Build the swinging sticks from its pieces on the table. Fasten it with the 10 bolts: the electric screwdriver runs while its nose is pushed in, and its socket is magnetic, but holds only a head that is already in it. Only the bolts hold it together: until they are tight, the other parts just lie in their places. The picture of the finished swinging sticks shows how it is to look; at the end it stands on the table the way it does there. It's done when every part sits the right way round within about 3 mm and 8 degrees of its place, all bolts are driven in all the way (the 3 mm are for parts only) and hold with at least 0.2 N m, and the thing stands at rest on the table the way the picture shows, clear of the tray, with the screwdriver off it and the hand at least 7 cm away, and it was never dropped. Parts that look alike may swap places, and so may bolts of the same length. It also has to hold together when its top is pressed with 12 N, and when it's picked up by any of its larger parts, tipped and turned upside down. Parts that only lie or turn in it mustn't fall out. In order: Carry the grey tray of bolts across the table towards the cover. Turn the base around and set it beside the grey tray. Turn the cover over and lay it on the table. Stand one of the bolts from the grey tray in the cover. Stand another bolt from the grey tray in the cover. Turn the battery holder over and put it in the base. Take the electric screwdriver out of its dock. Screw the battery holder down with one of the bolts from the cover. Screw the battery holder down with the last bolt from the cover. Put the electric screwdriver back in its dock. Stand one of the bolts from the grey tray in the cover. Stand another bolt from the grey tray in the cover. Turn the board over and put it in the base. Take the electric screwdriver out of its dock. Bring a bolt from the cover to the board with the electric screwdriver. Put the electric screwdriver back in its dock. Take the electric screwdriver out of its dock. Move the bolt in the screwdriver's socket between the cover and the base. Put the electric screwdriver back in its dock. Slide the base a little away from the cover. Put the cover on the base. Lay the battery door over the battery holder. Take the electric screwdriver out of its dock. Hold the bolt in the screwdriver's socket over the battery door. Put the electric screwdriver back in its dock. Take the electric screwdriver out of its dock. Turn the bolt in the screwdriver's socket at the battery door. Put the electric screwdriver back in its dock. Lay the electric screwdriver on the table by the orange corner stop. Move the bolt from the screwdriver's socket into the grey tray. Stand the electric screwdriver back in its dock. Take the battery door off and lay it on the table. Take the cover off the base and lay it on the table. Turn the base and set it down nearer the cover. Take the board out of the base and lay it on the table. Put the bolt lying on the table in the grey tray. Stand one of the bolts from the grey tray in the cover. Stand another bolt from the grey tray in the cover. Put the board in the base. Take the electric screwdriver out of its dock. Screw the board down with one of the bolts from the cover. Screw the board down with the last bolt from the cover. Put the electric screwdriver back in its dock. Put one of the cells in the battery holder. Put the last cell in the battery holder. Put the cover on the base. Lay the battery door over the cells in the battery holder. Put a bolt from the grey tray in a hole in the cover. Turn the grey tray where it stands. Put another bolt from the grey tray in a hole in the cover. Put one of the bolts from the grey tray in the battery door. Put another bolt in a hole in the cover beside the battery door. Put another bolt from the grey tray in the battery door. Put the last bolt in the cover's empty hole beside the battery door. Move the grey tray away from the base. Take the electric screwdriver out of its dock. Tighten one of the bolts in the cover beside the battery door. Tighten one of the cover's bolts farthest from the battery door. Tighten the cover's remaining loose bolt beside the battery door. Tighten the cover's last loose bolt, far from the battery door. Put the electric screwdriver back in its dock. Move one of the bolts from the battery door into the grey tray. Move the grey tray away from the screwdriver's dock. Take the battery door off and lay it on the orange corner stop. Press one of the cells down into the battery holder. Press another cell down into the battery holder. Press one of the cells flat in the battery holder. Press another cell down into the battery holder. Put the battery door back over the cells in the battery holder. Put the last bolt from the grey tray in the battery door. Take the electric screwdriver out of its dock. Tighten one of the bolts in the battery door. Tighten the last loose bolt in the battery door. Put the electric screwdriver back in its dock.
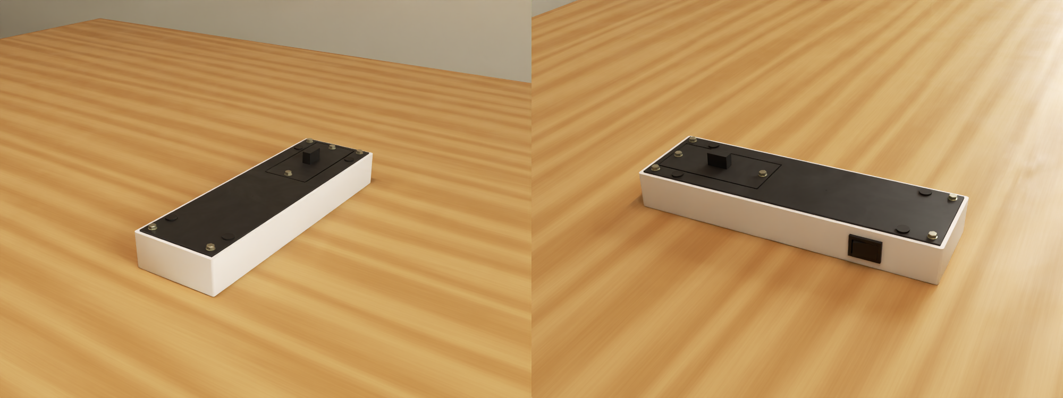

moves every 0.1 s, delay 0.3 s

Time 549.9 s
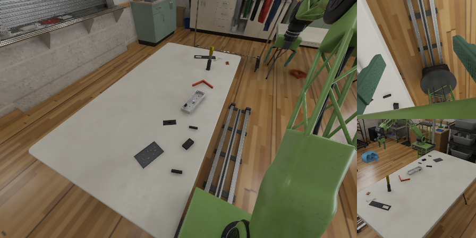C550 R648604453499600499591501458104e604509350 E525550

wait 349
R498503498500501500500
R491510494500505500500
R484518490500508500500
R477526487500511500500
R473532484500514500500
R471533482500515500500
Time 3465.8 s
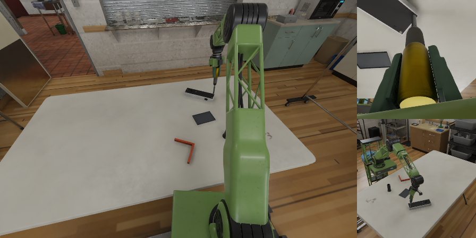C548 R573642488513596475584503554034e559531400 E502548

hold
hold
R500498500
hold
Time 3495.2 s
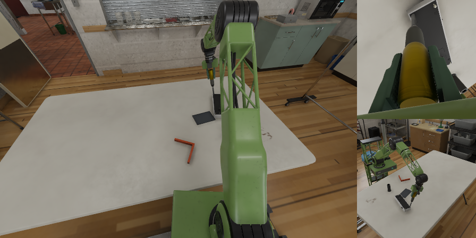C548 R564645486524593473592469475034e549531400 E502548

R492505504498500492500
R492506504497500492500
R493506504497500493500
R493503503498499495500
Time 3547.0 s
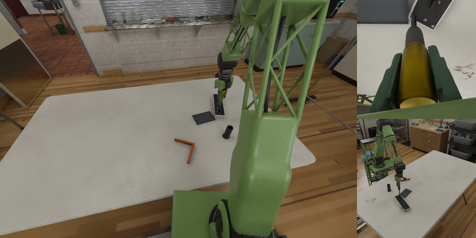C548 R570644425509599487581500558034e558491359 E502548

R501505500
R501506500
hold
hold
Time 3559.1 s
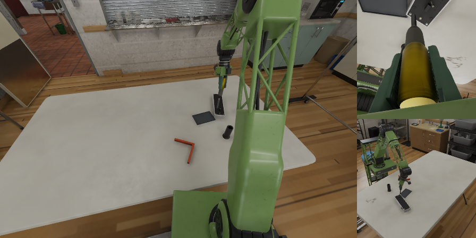C548 R573635441508592461575520562034e560505376 E502548

R518500545509477503500
R518500544509477501500
R516500540509478500500
R513499534508481500500
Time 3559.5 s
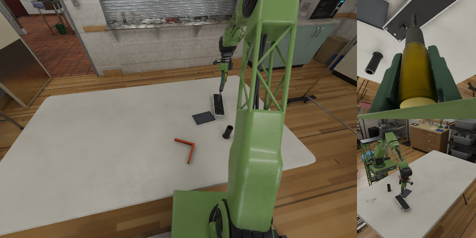C548 R580635460511597478550514585034e562508379 E502548

R509498525506486499500
R505497517504490499500
R502498509502494500500
R501499504501498500500
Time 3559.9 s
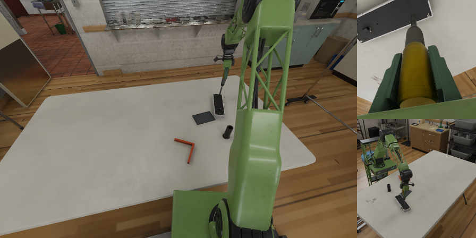C548 R587635477515599494520503598034e565512383 E502548

hold
hold
hold
R500499500
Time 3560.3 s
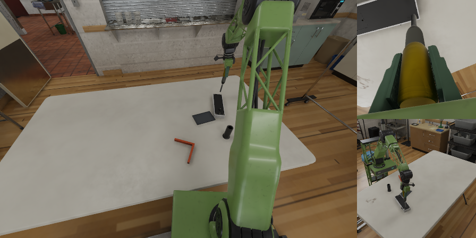C548 R588635482516599499510499599034e565513384 E502548

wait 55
R502501498502500502500
R507504495504500505500
R515506490507500509500
R521509487510500512500
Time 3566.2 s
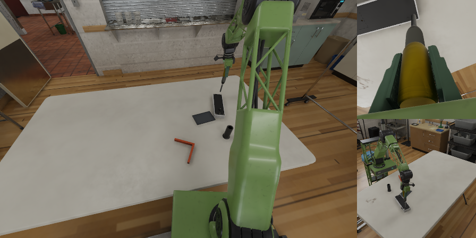C548 R588635482516599500510499599034e566513384 E502548

R523509486511500514500
R522508487510500513500
R519506489509500511500
R513503491507500508500
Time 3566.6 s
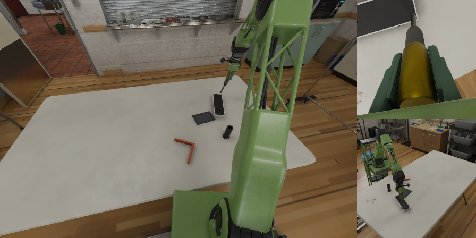C548 R595639478502599512512488599034e573510379 E502548

R508502493504500505500
R503501497502500503500
R502500499
hold
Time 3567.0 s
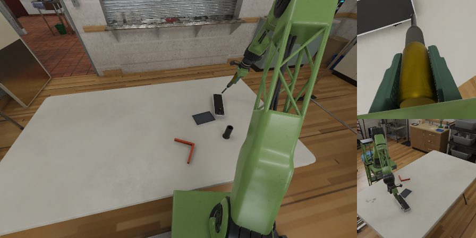C548 R602642474487596524514478596034e584507374 E502548

hold
hold
hold
hold
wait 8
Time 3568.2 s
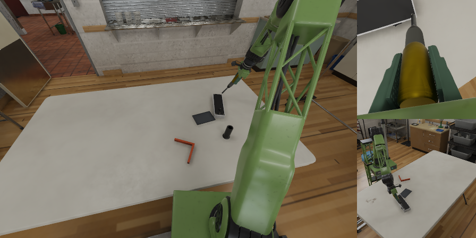C548 R603642473486596525515477596034e585507373 E502548

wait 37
R499503500
R498507500
R498505500
R499501500
hold
hold
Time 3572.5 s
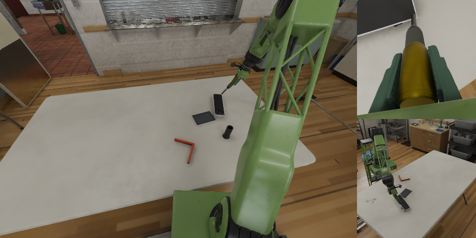C548 R603644473486596525515477596034e585508374 E502548

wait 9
R501498499
hold
hold
hold
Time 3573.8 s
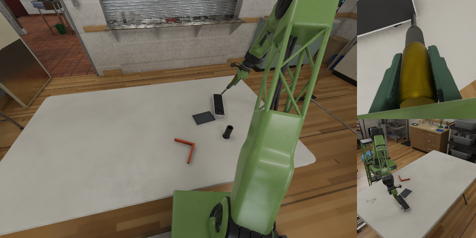C548 R602644473486596525515477596034e585508374 E502548

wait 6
R500500500
R500501500
R499502500
R499502500
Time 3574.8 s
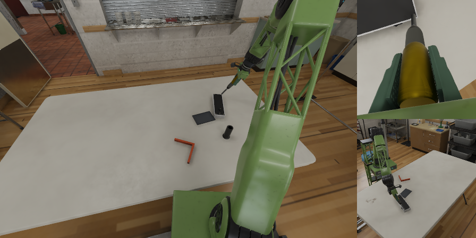C548 R603644473486596525515477596034e586508374 E502548

R500501500
R500501500
hold
R500499499
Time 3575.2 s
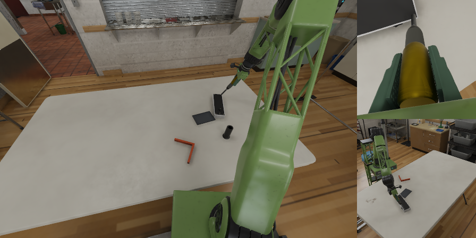C548 R602645473486596525515477596034e586509375 E502548

R501498499
R501499500
hold
R500500500
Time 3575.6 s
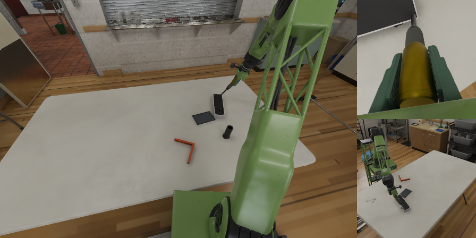C548 R602646473486596525515477596034e586509375 E502548

hold
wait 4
R498498502498500498500
R494495505496499495500
R491494507494499492500
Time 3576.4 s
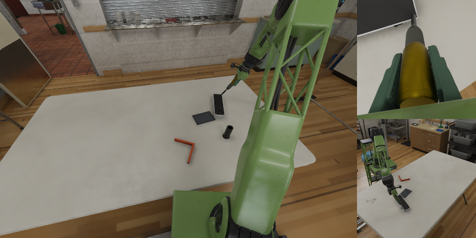C548 R603646473486596525515477596034e586509375 E502548

R490494508493500492500
R489495508493500492500
R489495508494500492500
R489494508494500492500
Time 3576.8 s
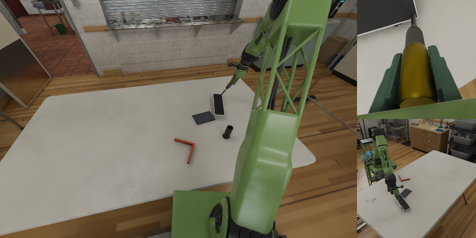C548 R600644475492598519512482598034e582509377 E502548

R490495508493500492500
R490497509493500492500
R489498509493500492500
R492499507495500494500
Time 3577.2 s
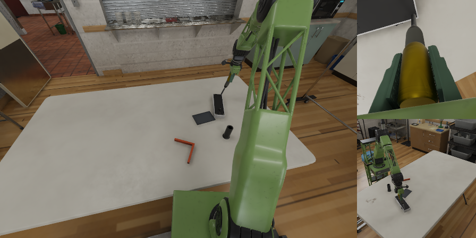C548 R596642478505599509511490599034e574512381 E502548

R496499503
hold
hold
hold
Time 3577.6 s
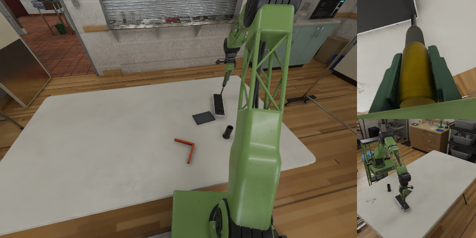C548 R592642482516599500510499599034e568516386 E502548

R500499500
hold
hold
hold
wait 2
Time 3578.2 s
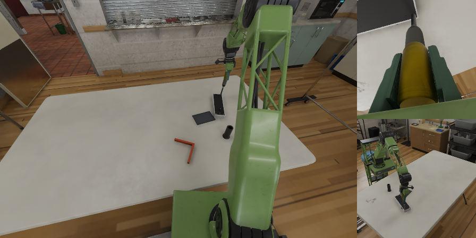C548 R592641482516599500510499599034e568516387 E502548

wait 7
R500500500
R500501499
R501501499
R500501500
R500502500
R499503500
R500504500
